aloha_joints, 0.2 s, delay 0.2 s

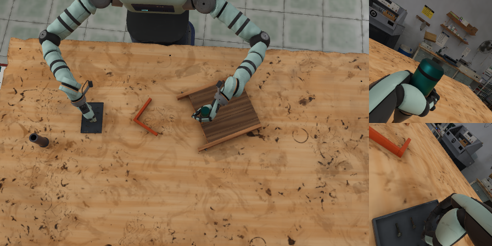R joints 65 65 -31 95 92 -78 29, 652 -257 13, 0 0 -100, 87 49 0, 0, tips 15 33 91, 16 44 91, 6 37 58. L joints 56 71 -21 99 -87 34 -128, 666 205 170, 13 -97 -22, -99 -15 6, 0, tips 15 -43 99, 20 -45 104, 5 -35 100. Torso joints 81. Base. Camera 1035 175 1466, -25 -1 -97, -5 100 1
[0.983, 1.237, -0.360, 1.731, -1.514, 0.588, -2.231, 0.00, 0.015, -0.043, 0.099, 0.020, -0.045, 0.104, 0.005, -0.035, 0.100, 1.143, 1.133, -0.541, 1.658, 1.612, -1.362, 0.515, 0.00, 0.015, 0.033, 0.091, 0.016, 0.044, 0.091, 0.006, 0.037, 0.058, 0.081, 0.000, 0.000, 0.000]

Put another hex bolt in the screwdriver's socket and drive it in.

[0.975, 1.227, -0.359, 1.727, -1.509, 0.582, -2.234, 0.00, 0.024, -0.059, 0.089, 0.015, -0.025, 0.095, 0.005, -0.035, 0.101, 1.152, 1.108, -0.497, 1.532, 1.865, -1.415, 0.083, 0.00, 0.015, 0.035, 0.090, 0.017, 0.042, 0.090, 0.006, 0.037, 0.058, 0.080, 0.000, 0.000, 0.000]
